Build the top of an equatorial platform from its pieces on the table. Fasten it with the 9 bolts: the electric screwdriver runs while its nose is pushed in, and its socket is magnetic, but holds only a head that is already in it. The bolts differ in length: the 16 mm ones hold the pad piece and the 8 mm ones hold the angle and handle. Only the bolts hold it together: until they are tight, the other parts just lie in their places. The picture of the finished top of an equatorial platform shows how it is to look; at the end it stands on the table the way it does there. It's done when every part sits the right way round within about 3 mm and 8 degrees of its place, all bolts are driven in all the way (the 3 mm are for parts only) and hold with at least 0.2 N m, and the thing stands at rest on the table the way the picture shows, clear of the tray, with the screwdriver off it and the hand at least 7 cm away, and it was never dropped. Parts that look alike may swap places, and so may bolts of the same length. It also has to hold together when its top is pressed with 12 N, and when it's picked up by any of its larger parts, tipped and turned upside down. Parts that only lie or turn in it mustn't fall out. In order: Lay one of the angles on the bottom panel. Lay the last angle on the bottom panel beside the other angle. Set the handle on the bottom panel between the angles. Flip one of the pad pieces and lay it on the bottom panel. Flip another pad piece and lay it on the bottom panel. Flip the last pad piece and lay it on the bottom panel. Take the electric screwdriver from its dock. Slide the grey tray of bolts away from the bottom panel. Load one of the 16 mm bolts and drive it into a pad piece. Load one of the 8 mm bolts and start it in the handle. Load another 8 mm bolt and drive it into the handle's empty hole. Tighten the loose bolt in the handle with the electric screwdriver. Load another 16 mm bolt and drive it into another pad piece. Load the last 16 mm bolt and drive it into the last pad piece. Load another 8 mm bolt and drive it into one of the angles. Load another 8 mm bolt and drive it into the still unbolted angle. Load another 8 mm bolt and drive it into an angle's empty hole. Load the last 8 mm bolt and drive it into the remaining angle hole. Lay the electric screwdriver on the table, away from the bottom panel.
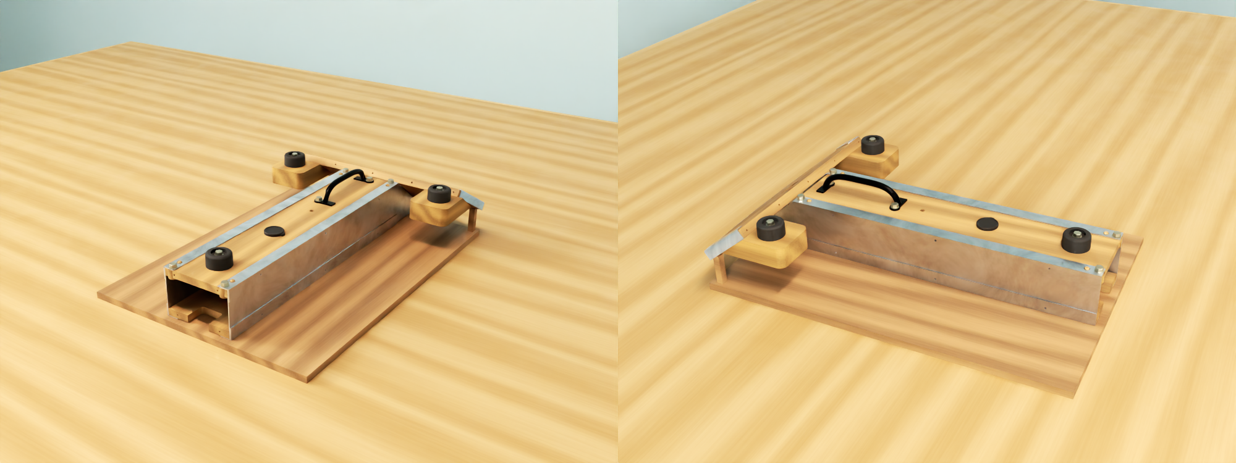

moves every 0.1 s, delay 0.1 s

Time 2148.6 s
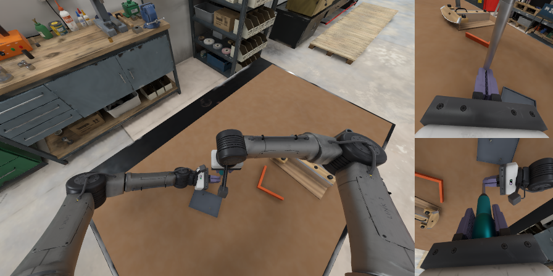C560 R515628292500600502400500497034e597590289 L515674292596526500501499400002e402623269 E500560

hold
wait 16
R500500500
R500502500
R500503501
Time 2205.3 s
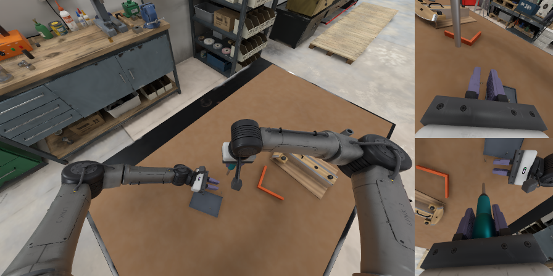C560 R525623297499600502400499497034e607586285 L514669283593527475476492403014e404612278 E500560

R539499517 L509494474497523518500
R536500517 L504500478500520521500
R530500515 L500505484503517524500
R525498512 L497507493507513527500
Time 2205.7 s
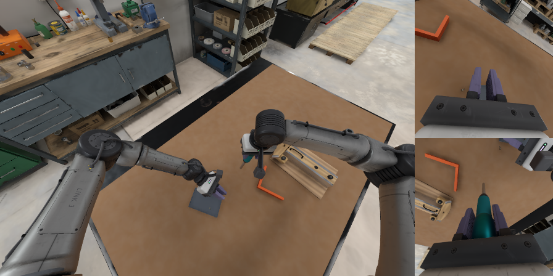C560 R542622305499600502400499497034e619584276 L519666271570545445449478417014e425591293 E500560

R519498509 L496508502510508527500
R512499506 L494508509513504527500
R506500504 L493508513515501526500e553460494
L495506518517498523500e536474493
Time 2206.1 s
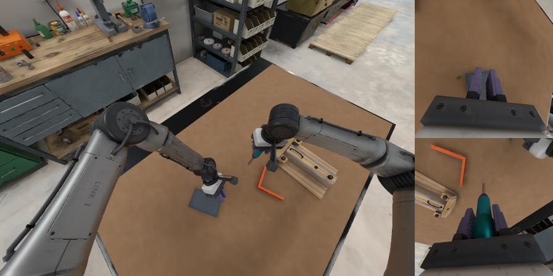C560 R550622309499600502400499497034e624583272 L517670271538575446450468420014e453568297 E500560

L498504522519495520500e527481492
R500500499 L498500524520493517500e525481491
L499495525520491515500e523480491
L501494526520491512500e522483491
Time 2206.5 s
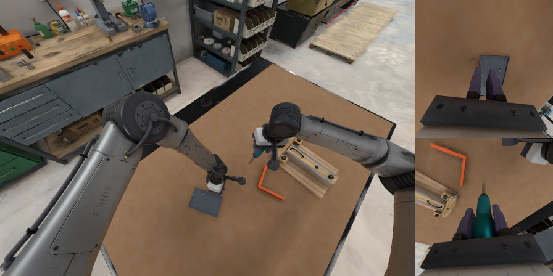C560 R551622309499600502400499497034e625583272 L516671280514595471464477409014e466558293 E500560

L503494523517492509500e519488492
L502495515512494506500e514491494
L501497509508496503500e509495496
L500499505
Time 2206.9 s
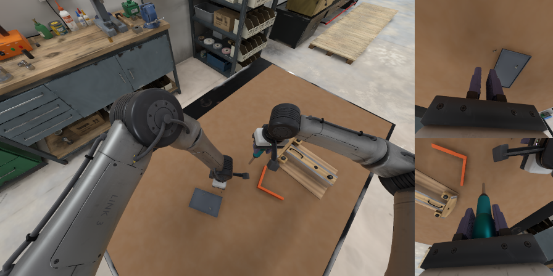C560 R551622309499600502400499497034e625583272 L516669289501600496477496403014e474553290 E500560

hold
hold
hold
hold
hold
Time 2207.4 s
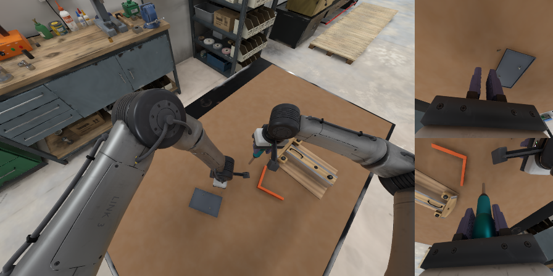C560 R551623309499600502400499497034e625583272 L516669290500600499479499402014e474553290 E500560

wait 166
L500501498500497500500
L500504496500494501500e500504501
L501507493500490501500e498509503
L501509491500485500500e496513503
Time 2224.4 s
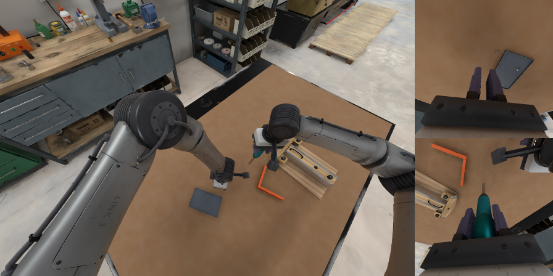C560 R551620308499600502400499499034e625580269 L516668288499600499484499401014e475551289 E500560

L500514487500480500500e495518504
L499518484500477500500e493524506
L500520485500478500500e492528506
L500522488500482500500e491530505
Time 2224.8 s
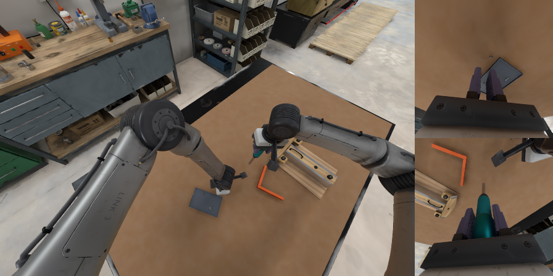C560 R551620308499600502400499499034e625580269 L516675282500600498514498401014e473559291 E500560

L499519491500488500500e492526503
L499514495501493500500e493519502
L500509498
R500498501 L501505500e493511502
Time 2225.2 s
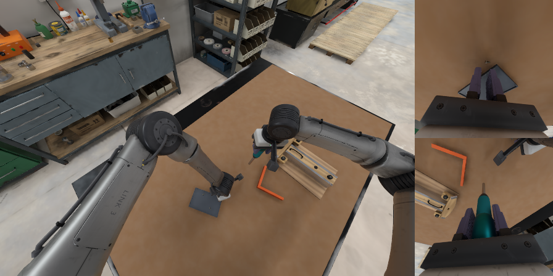C560 R551620308499600502400499499034e625581269 L516682279500600499530499405014e469570293 E500560

Re500499500 L500503501
L499501500
hold
hold
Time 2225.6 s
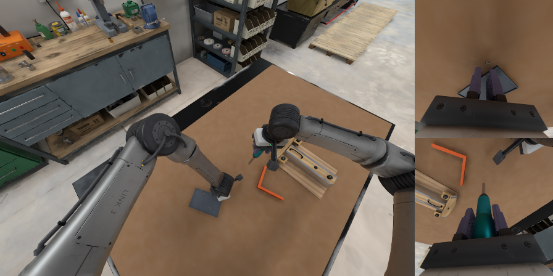C560 R551621308499600502400499499034e625580269 L516684279500600499530499405014e468573293 E500560

hold
hold
hold
hold
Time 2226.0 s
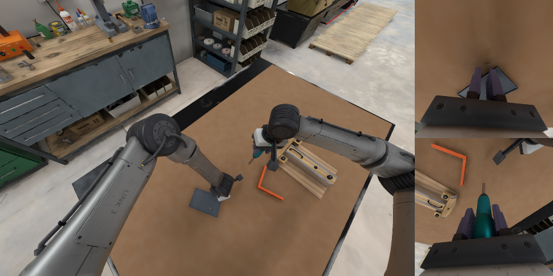C560 R551620308499600502400499499034e625581269 L516684279500600499530499405014e468573293 E500560

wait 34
L500500500500500500497
L502501501500501500507e496505501
L504502501500502500500
L508504501500505500500e495513500
